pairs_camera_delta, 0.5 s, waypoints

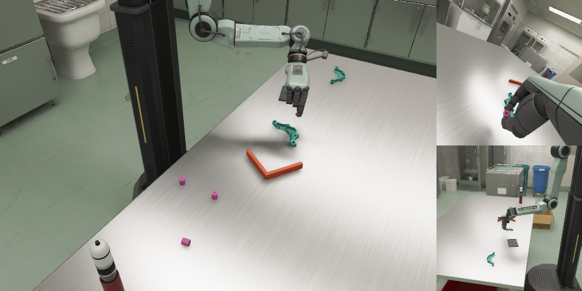R 290 -125 1307, 3 89 46, -20 45 -87, 4, tips 19 40 147, 21 73 149, 9 54 76, -14 52 67. Base. Camera 1542, -1 -78 -63

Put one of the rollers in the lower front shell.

position x=-22 y=+8 z=-15 rotation rx=-7.7 ry=+19.5 rz=+0.1 grip=-4 thumb thumb_x=+1 thumb_y=+7 thumb_z=-2 index index_x=+1 index_y=-6 index_z=-2 middle middle_x=+0 middle_y=+0 middle_z=+1 ring ring_x=+0 ring_y=+0 ring_z=+0 | base forward=+0 left=+0 turn_left=+0.0
